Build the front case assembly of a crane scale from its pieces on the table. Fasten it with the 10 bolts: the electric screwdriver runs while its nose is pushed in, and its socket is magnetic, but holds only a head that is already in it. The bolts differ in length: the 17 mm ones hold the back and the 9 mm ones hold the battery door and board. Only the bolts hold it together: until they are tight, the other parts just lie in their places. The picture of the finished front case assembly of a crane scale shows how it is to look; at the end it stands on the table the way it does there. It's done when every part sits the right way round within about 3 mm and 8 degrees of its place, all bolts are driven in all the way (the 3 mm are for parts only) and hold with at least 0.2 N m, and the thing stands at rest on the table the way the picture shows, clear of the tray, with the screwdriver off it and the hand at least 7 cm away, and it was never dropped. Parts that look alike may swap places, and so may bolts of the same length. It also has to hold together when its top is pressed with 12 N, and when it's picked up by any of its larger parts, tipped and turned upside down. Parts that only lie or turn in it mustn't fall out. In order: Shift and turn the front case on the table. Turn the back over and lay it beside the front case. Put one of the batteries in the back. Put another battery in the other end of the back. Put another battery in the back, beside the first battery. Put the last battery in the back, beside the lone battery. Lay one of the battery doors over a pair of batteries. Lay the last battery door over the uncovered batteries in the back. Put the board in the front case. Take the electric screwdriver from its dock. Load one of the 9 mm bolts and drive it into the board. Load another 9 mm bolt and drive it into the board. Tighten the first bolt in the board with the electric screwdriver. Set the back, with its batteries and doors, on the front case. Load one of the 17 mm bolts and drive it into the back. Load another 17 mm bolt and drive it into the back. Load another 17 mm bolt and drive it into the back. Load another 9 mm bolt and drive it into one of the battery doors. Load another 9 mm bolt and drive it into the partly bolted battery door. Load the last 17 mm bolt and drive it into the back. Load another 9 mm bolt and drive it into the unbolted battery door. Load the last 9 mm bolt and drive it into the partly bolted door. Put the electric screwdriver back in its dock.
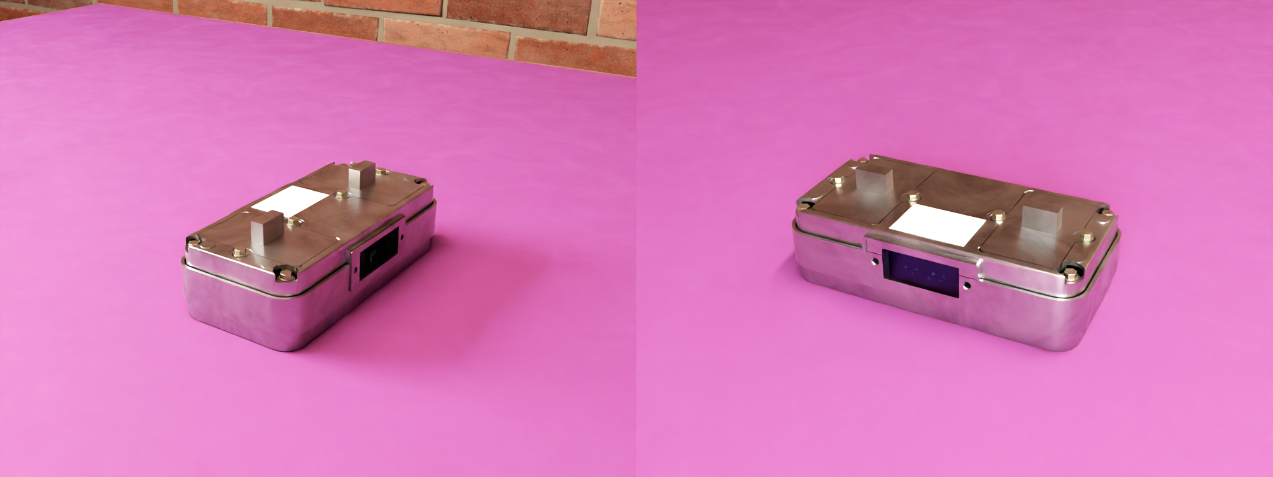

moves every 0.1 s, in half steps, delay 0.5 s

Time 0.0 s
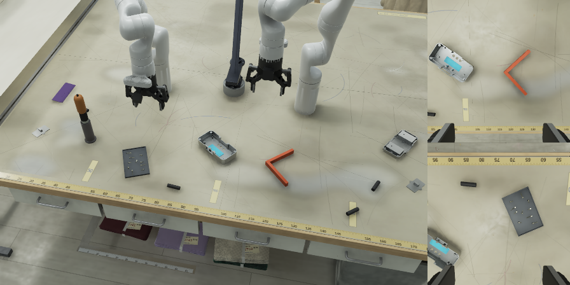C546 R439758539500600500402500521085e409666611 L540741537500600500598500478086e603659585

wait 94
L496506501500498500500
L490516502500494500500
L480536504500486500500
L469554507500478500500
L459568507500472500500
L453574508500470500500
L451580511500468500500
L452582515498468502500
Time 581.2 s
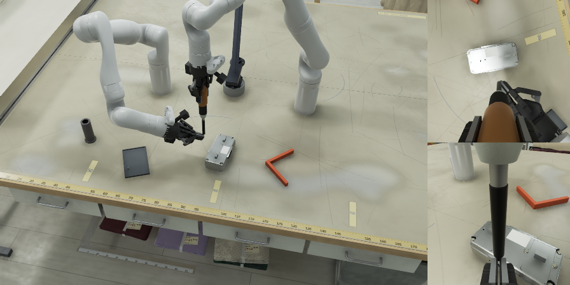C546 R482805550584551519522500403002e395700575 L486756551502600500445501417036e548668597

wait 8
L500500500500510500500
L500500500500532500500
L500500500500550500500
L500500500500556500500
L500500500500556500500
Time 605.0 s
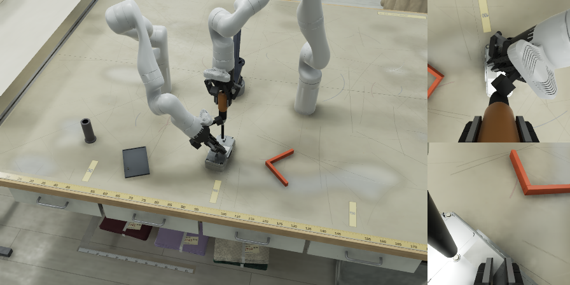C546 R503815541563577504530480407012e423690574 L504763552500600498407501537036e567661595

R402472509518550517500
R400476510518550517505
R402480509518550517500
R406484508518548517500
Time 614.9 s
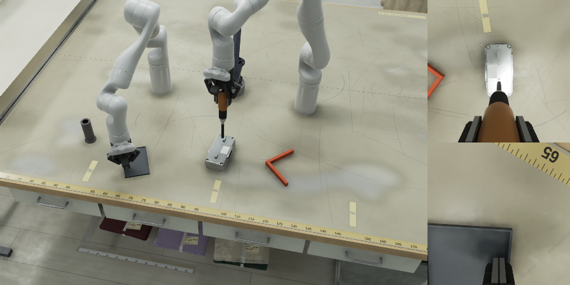C546 R411825529501600500404501473000e438687576 L504763552500600498407501537036e567661595

R511498502
R511494502
R506488501
R502486500
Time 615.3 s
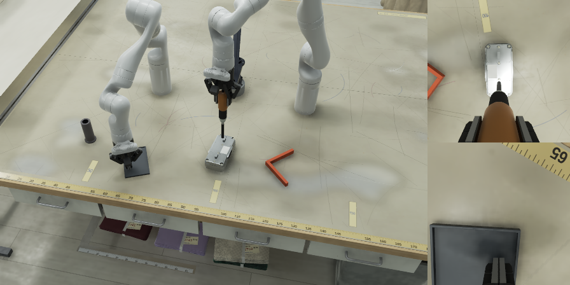C546 R413825530500600500404501473000e439687576 L504763552500600498407501537036e567661595

R500490500
hold
hold
hold
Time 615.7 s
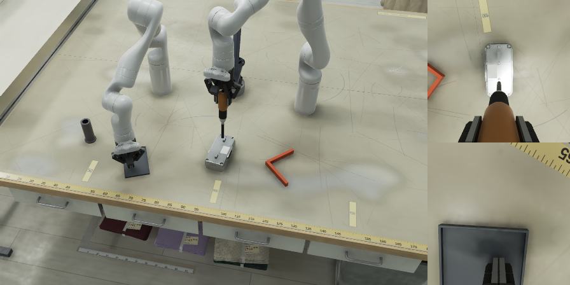C546 R416824530501600500404501473000e441686577 L504763552500600498407501537036e567661595

hold
hold
hold
hold
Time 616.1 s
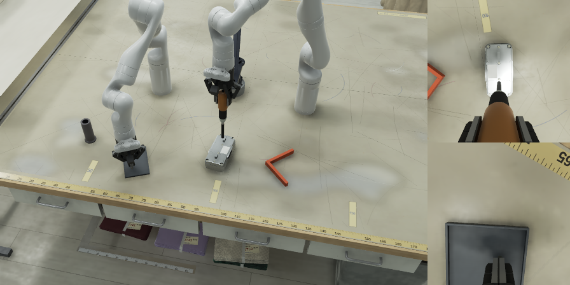C546 R416823530500600500404501473000e441685578 L504763552500600498407501537036e567661595

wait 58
R498496500500500500514
R499488504500504500508
R499478504500508500500
R501476506500508500500
R499480506500506500500
R499488504
hold
hold
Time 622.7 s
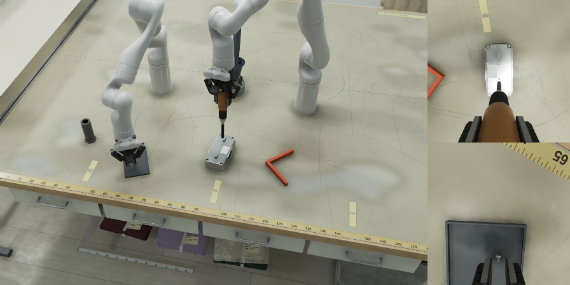C546 R415821531500600500403501475014e441685578 L504763552500600498407501537036e567661595

hold
hold
hold
hold
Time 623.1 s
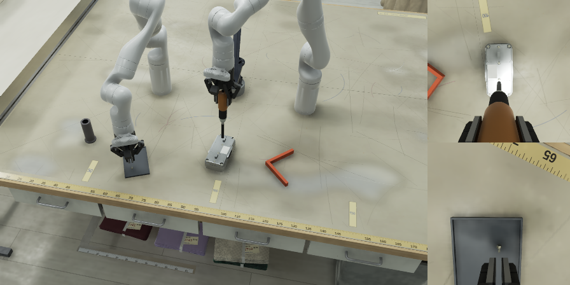C546 R415817532501600500402501479006e442682581 L504763552500600498407501537036e567661595

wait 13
R500506502
R497514507500502502500
R496524511e490506494
R498526511
R498524509
R499520504
R498518500
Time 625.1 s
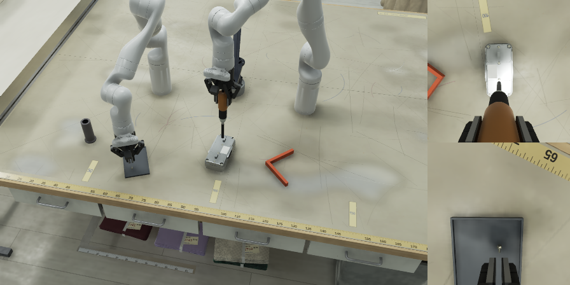C546 R415819532500600501402500479006e442683580 L504763552500600498407501537036e567661595

R502516498
R502512498
R500510500
R500508500
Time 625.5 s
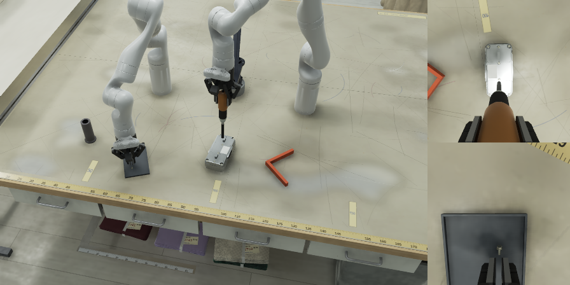C546 R415823534500600501402500479006e440684579 L504763552500600498407501537036e567661595

hold
R500506502500500500495
hold
hold
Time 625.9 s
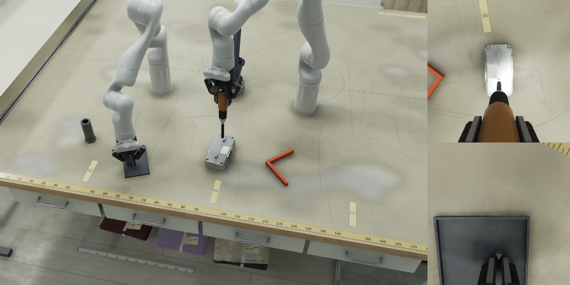C546 R415827534500600500402500479006e440686577 L504763552500600498407501537036e567661595

hold
hold
hold
hold
hold
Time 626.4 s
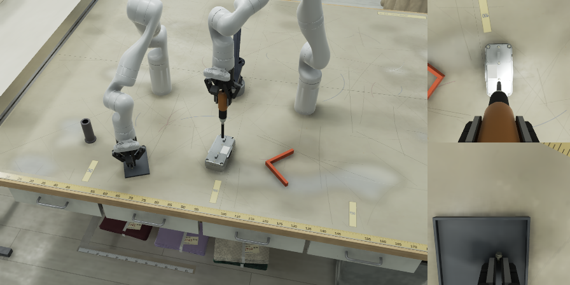C546 R415827534500600500402500479002e440686577 L504763552500600498407501537036e567661595

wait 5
R498500502502498498500
R500490502503492493500
R502468502503482485500
R506442501503472475500
R516426500501462465500
R533420501499456459500
R551420499496452456500
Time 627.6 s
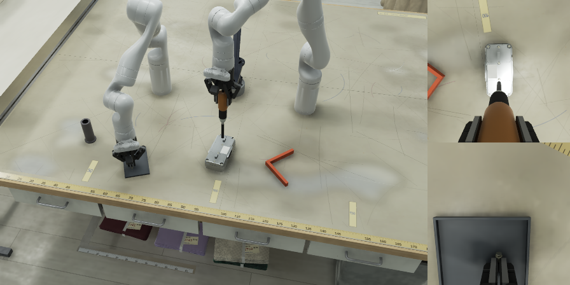C546 R415827534501600501402501478002e438686577 L504763552500600498407501537036e567661595

R566428504494452452500
R575442508489454451500
R582456511485456450500
R585468516483456450500
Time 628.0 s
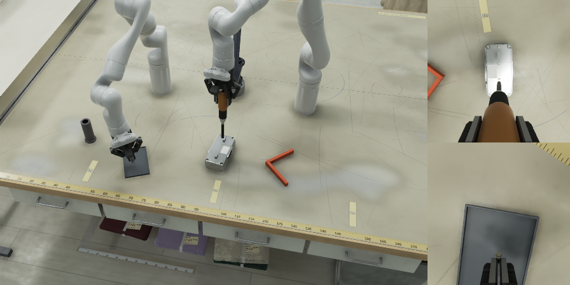C546 R417817535516599504410516460002e428682581 L504763552500600498407501537036e567661595

R586478518481460451500
R586486518477464452500
R586492520475468452500
R582496519474472455500 L496494501
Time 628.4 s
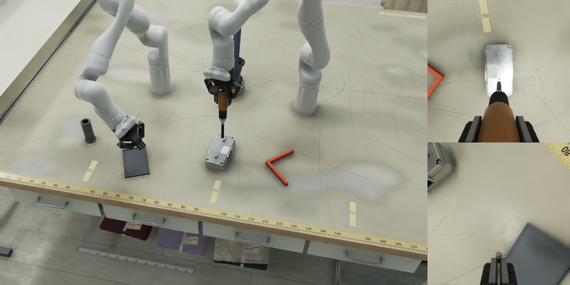C546 R430801536544589510438538432002e415681585 L504763552500600498407501537036e567661595

R578502518474474455500 L488488501
R571512517474478457500 L475476499
R565524518475482458500 L463466498
R555532519473484459500 L452458498
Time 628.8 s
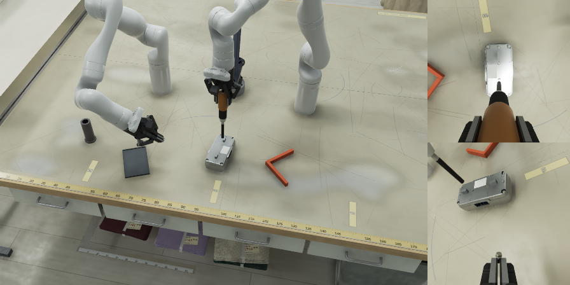C546 R447796539568571516476542413002e405686583 L504763552500600498407501537036e567661595

R551540519473486461500 L451456499
R547536516477492468500 L452462498
R549524518485496477500 L454472498
R540508514491498488500 L463488500
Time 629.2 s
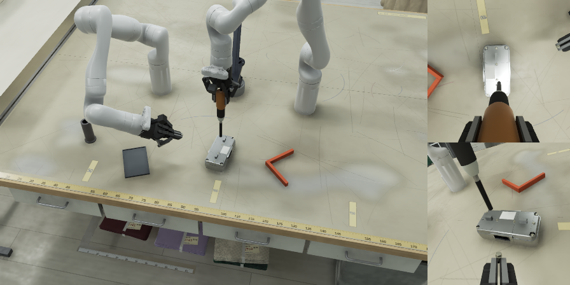C546 R464797543584550520506527404002e395697578 L502761552500600498407501537036e566661595

R531500512 L482504500
R520496508498500500500 L498512498
L502508500
hold
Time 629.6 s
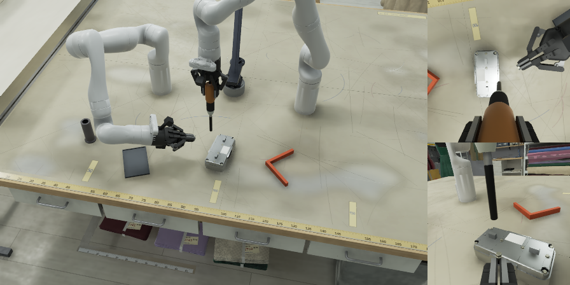C546 R475805547593529522521505402002e385716570 L492752552500600498407501536036e559664592

hold
hold
hold
hold
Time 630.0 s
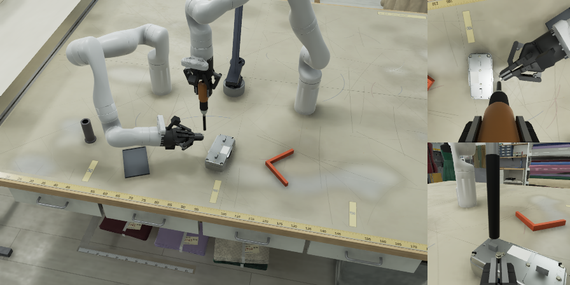C546 R482805550595525521522500402002e385719569 L487752552500600498407501537036e555666591

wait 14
L498500500
L495504497
L494508493
L496510493
R500498500 L497510495
L498508498
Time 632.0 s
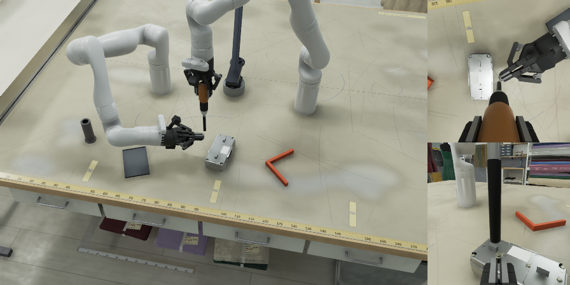C546 R482805550595525521522500402002e385719569 L487752552500600498407501536036e555666591

L498504500
hold
hold
hold
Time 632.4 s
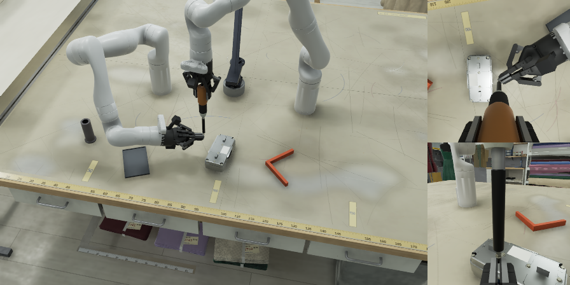C546 R482805550595525521522500402002e385719569 L486754550500600498407501536036e554667590

hold
hold
hold
hold
L500500500
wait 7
L500502500
hold
hold
hold
hold
hold
hold
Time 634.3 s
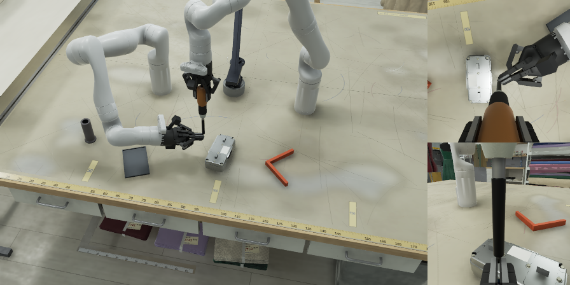C546 R482805550594525521522500402002e385719569 L486756550500600498407501537036e554667590

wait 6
L500500500500498500500
L500500500500478500500
L498500500500456500500
L498500500500446500500
L498500500500444500500
L500500500500442500500
L500500500500444500500
L500500500500464500500
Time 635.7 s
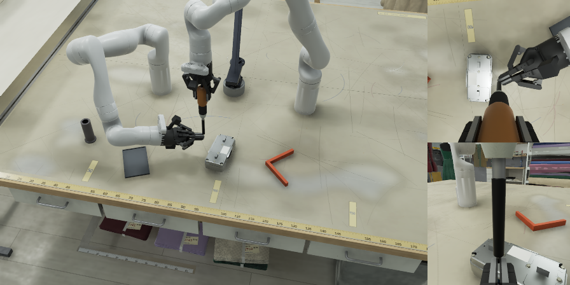C546 R482805550594525521522500402002e386719569 L486756550500600498403501526036e554667590

hold
hold
hold
hold
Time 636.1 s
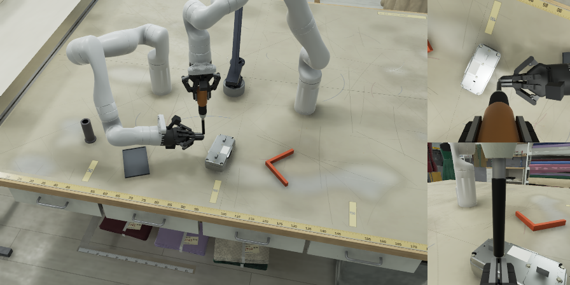C546 R482805550594525521522500402002e385719569 L486755551501600499402501479036e551667592

hold
hold
hold
hold
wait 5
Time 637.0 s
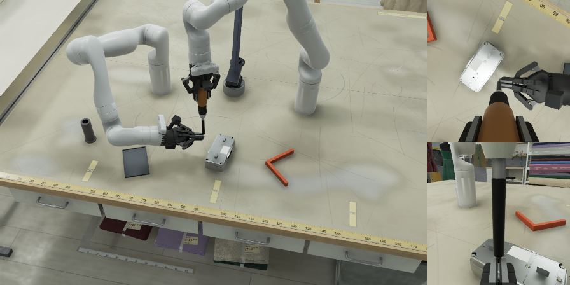C546 R482805550594525521522500402002e385719569 L486756550501600499404501473036e551668592

hold
L502502502
hold
hold
L500500500500500500500
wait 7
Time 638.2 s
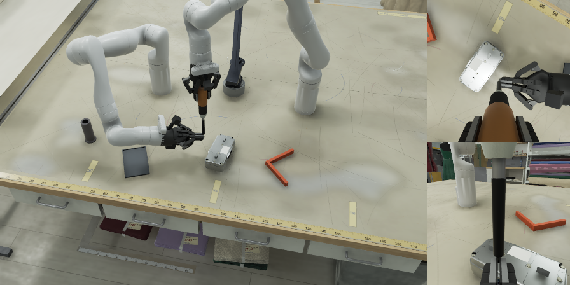C546 R482805550594525521522500402002e386719569 L486756551501600499404500473036e551667593

hold
hold
hold
hold
L500500500
L500496500
L500494500
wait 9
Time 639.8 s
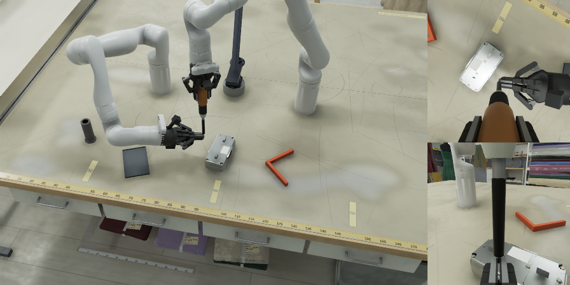C546 R482805550595525521522500402002e385719569 L486755551501600499404501473036e551667593

hold
hold
hold
hold
L500500500
L500504500
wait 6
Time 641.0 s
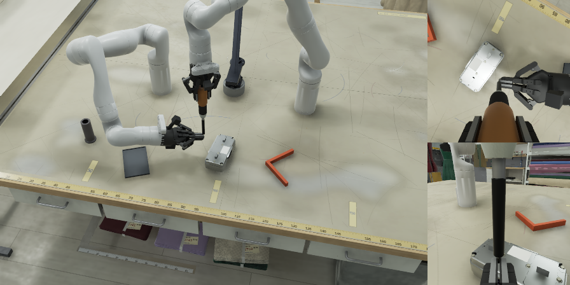C546 R482805550594525521522500402002e385719569 L486756551501600499404500473036e552667593

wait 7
L500500500500492500500
L500500500500472500500
L498500500500452500500
L498500500500444500500
L498500500500442500500
L500500498500442500500
L500500498500450500500
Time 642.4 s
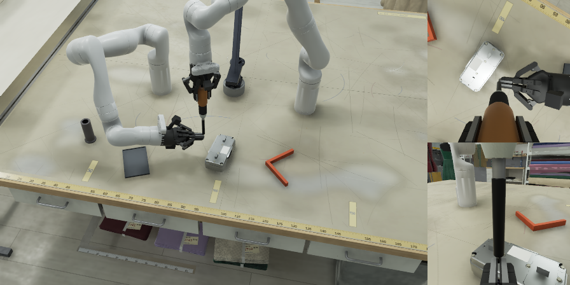C546 R482805550594525521522500402002e385719569 L486756551501600499404500471036e551667593

L500500500500472500500
hold
hold
hold
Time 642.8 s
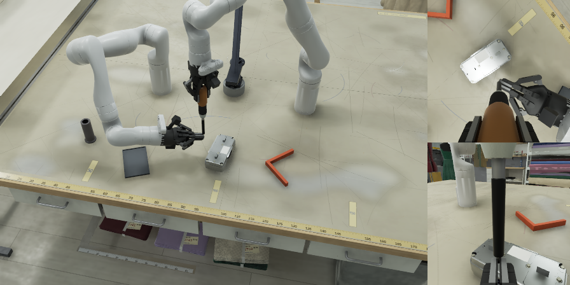C546 R482805550594525521522500402002e385719569 L486756551501600499426500433036e549668595

hold
hold
hold
hold
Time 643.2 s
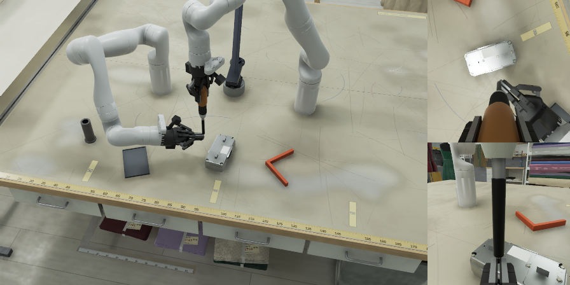C546 R482805550594525521522500402002e386719569 L485756551502600500439501421036e548668596

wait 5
L500500500500484500500
L500500500500462500500
L500500500500448500500
L500500500500444500500
L500500500500442498500
L500500500500442498500
L500500500500458500500
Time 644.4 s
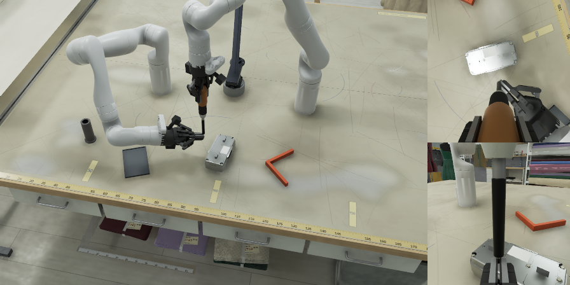C546 R482805550594525521522500402002e385719569 L486756551501600500446501416036e548668596

L500500500500482500500
hold
hold
L502500500500500500500
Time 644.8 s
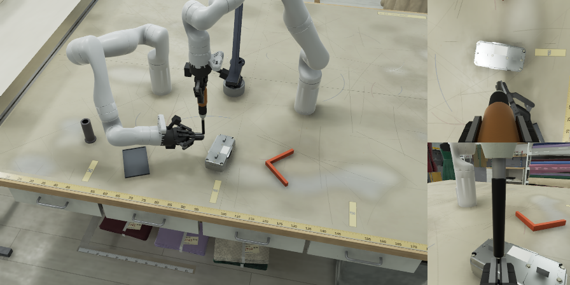C546 R482805550594525521522500402002e385719569 L485755551502600500486501401036e547668598

hold
hold
L500500500
hold
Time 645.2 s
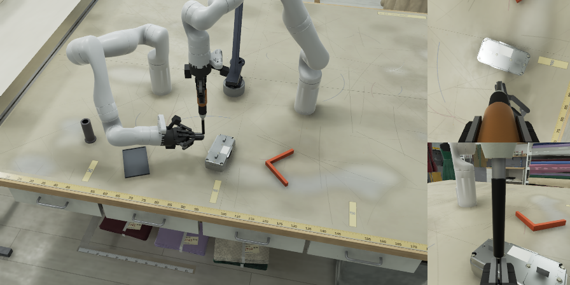C546 R482805550594525521522500402002e385719569 L485756551502600501499501400036e546669598

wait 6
L500500500500510500500
L500500500500534500500
L500500500500552500500
L500500500500556500500
L500500500500556500500
